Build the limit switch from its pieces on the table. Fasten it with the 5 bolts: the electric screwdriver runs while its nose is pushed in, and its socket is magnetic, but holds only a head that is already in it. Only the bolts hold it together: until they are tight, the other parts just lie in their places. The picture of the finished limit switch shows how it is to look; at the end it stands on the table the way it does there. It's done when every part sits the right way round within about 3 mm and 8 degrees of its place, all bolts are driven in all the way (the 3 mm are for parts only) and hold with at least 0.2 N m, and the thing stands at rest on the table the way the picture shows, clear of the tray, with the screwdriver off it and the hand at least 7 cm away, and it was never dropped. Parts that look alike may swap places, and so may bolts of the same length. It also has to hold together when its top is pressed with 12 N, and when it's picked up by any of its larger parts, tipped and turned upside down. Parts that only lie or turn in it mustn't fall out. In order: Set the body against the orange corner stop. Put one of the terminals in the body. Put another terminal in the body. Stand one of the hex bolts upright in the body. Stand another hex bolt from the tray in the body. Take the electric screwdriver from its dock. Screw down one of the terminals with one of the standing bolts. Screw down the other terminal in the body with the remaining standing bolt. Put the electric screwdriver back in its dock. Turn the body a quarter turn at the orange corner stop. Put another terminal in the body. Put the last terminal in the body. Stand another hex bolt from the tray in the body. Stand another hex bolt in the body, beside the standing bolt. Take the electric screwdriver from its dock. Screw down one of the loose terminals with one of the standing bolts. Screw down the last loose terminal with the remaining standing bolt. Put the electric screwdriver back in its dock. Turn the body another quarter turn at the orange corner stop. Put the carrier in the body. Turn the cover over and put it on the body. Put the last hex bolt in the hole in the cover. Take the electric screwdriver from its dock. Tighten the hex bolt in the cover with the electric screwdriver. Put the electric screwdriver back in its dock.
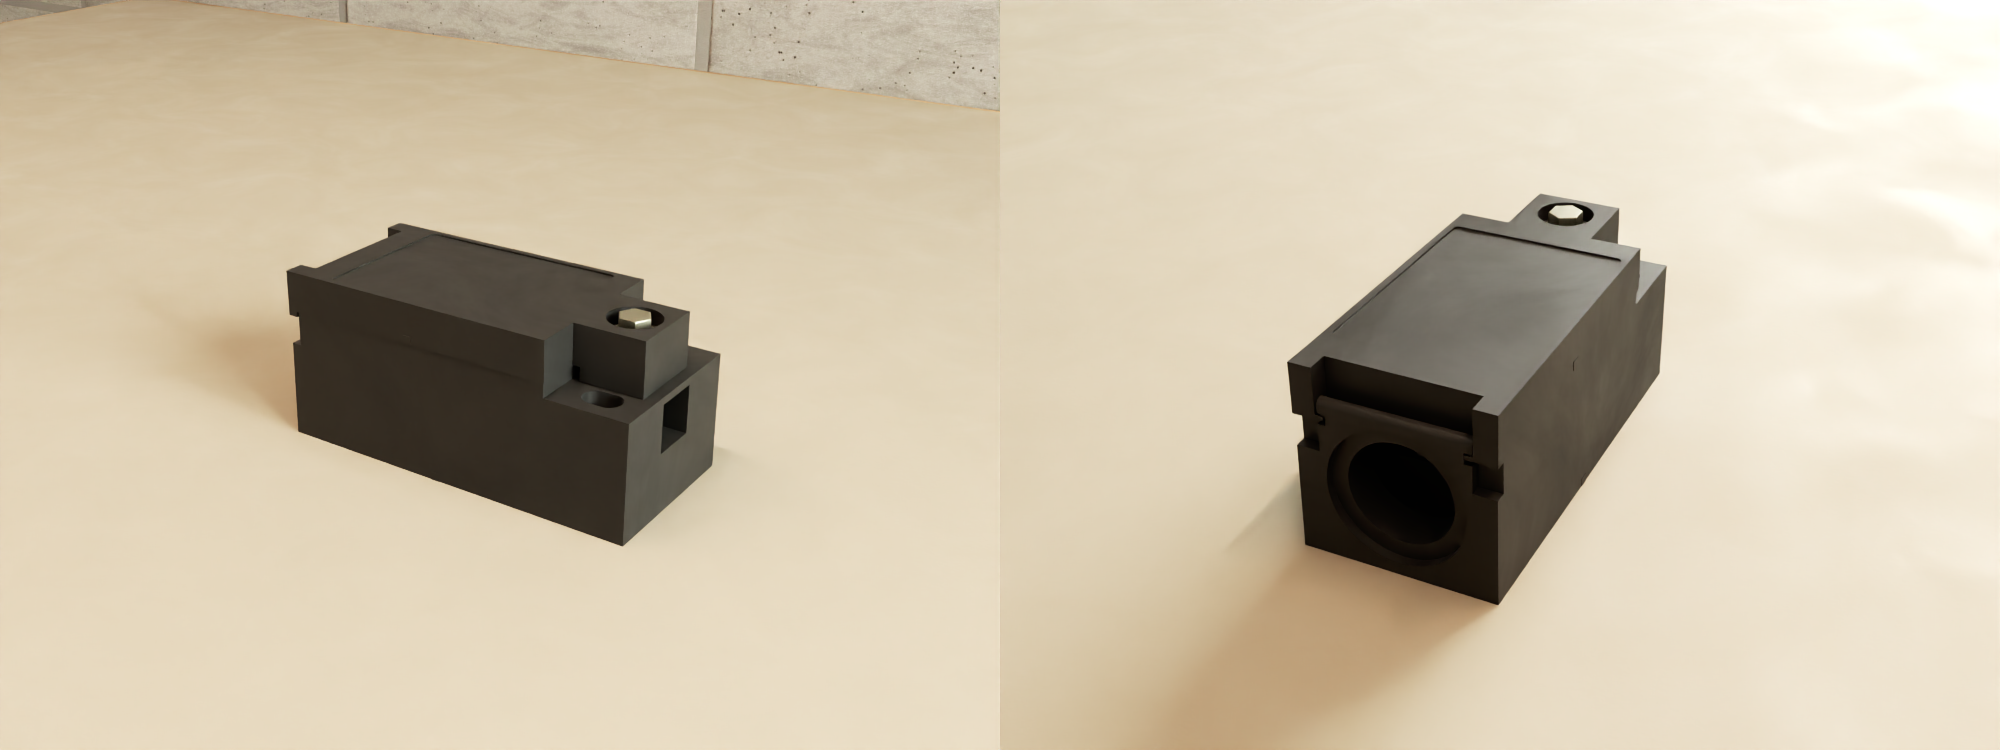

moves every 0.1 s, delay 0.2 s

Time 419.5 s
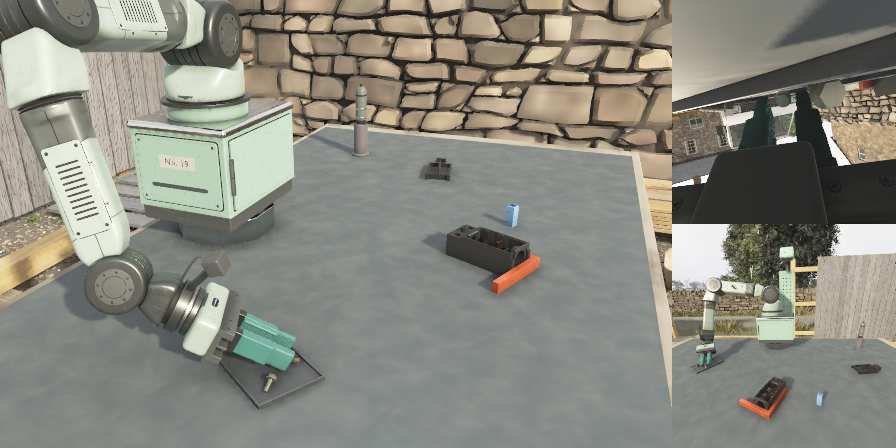C524 R486615407587550502498500600022e415511430

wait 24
R500498500
R500493500
R502487502500499501500
R507484506500497504500
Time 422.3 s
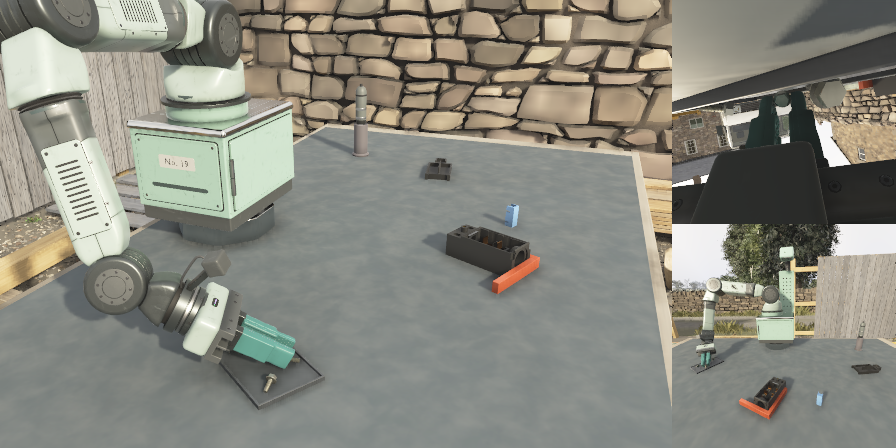C524 R486615407587550502498500600014e415510430

R512484513500493507500
R518485521499490511500
R524486527498488514500
R527488530496486515500
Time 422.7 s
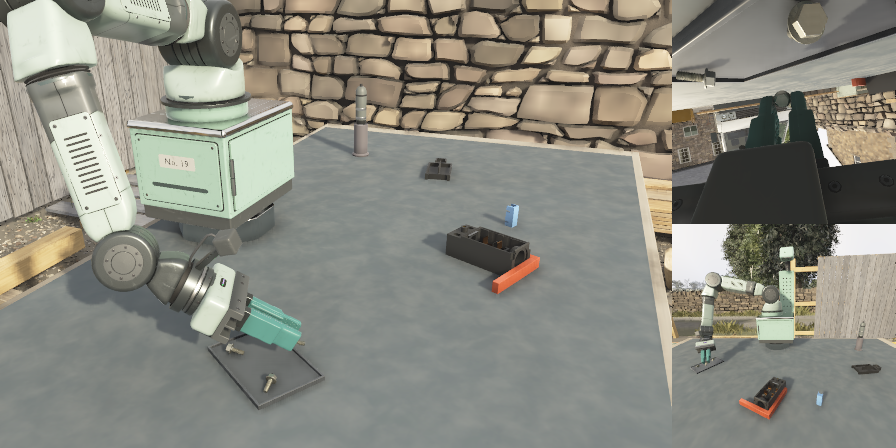C524 R488608410583555507493499600014e419502431

R526490530494486514500
R527491532492486514500
R527492532492486514500
R528493532492486514500
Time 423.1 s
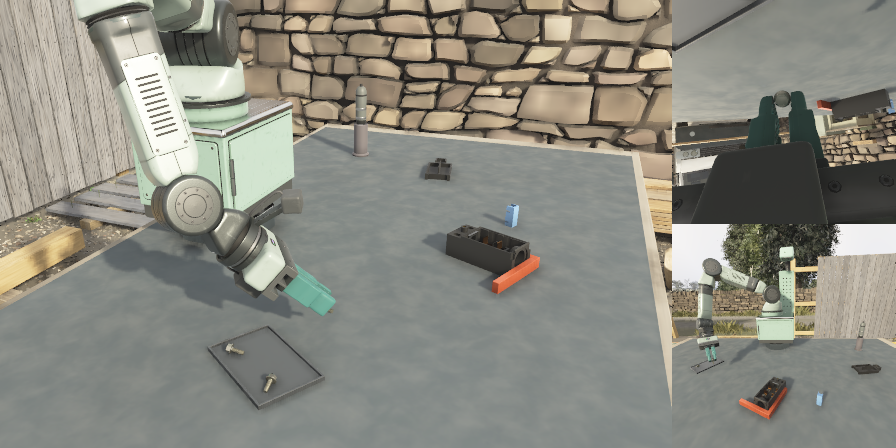C524 R499603422568571517474502596014e437486433

R528494532491486513500
R529495533490486513500
R527495531490486513500
R528495531490485513500
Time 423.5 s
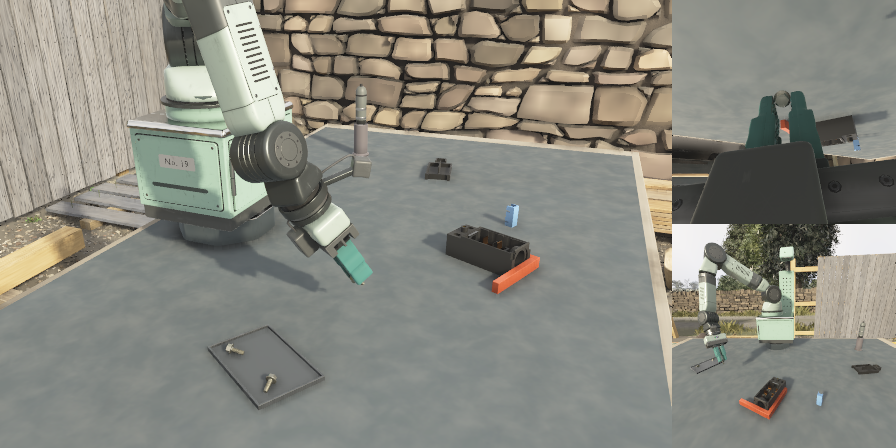C524 R512600436548586519453506588014e458474441

R528496532490485512500
R529496533490485511500
R528497533490485511500
R528497533490485511500
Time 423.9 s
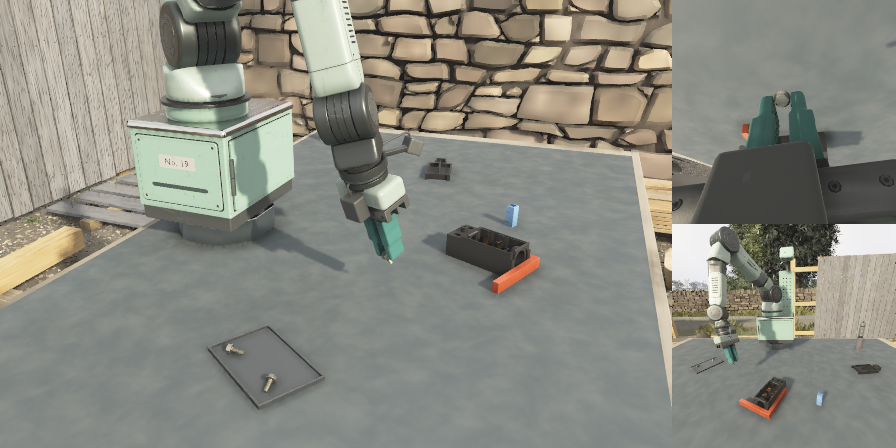C524 R522599448529595515436508576014e484467459

R528498533490484511500
R529498533491484510500
R529499534491484509500
R529499534490484508500
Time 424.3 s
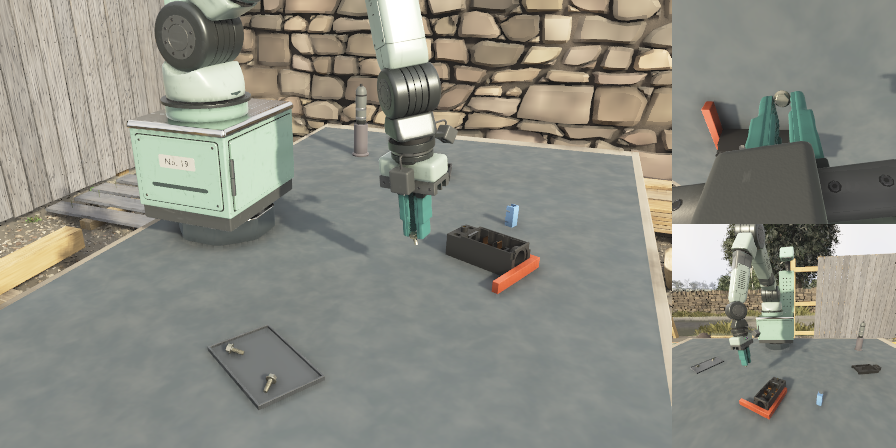C524 R536597463508600504417505556014e506465488

R529500534490484507500
R530501535491483507500
R528502533492483505500
R528504533492484502500
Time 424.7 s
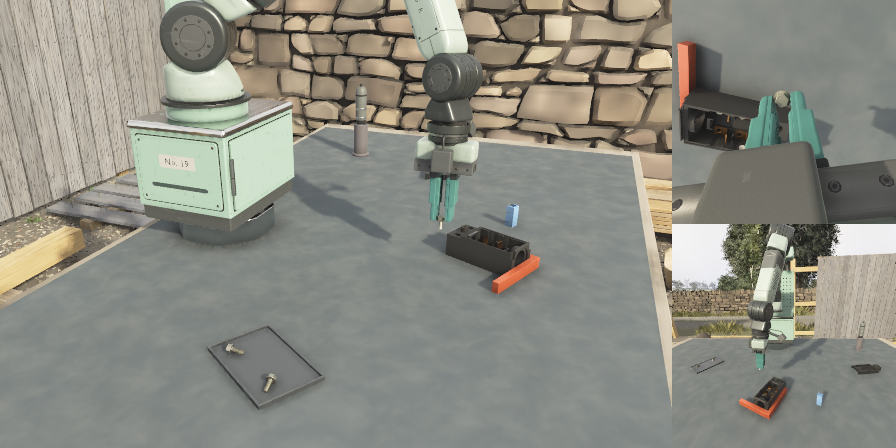C524 R547597476498600492407501538014e517471515

R525507530492485499500
R520510523494488498500
R514513517496491498500
R506514508
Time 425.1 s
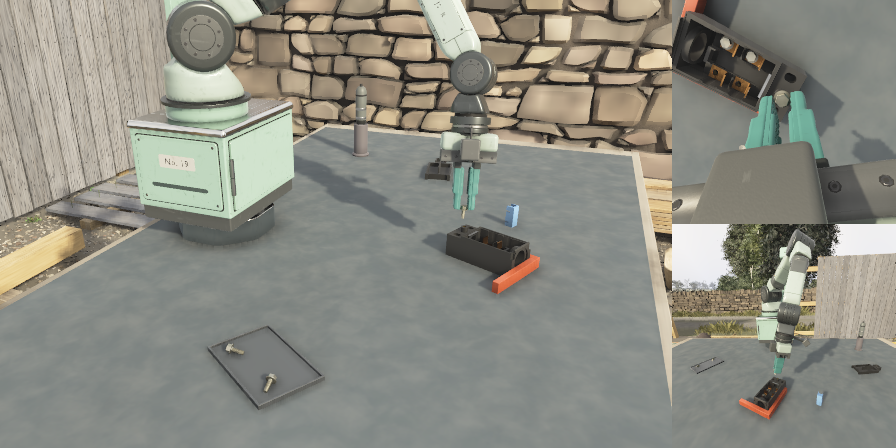C524 R559598490495598478401498514014e520478535

R502512502499499499500
hold
R500502500
hold
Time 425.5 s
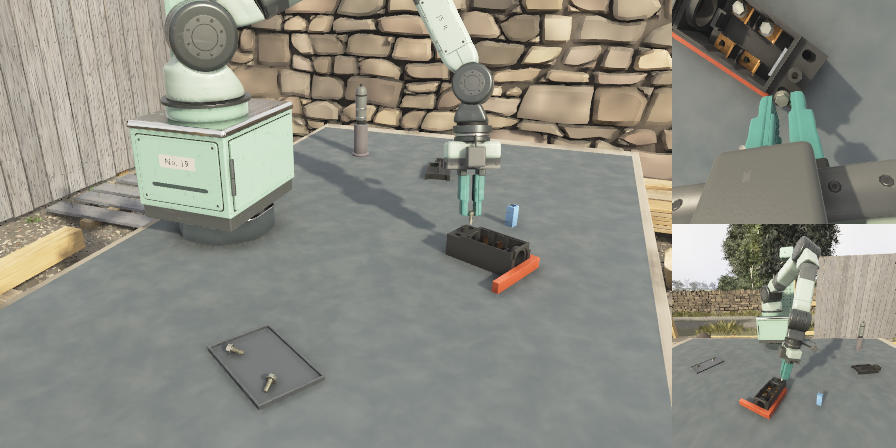C524 R564604496500596473400501504014e521483540

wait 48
R500501500
R500503500
R500504500
R500505500
